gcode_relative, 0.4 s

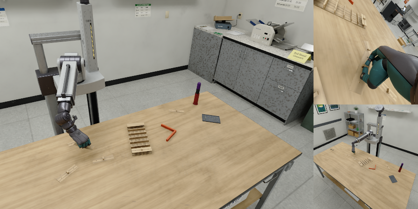R 546 -98 821, -6 -2 -100, 77 63 -6, 0, tips 18 38 103, 20 56 103, 7 33 76, -8 29 68, -17 31 61. Base. Camera 1597 -279 1815, -69 47 -55, 53 85 6

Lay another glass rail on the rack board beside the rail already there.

G91 G1 X31.3 Y82.5 Z-0.4 A-0.1 B0.2 C8.4 S0.0
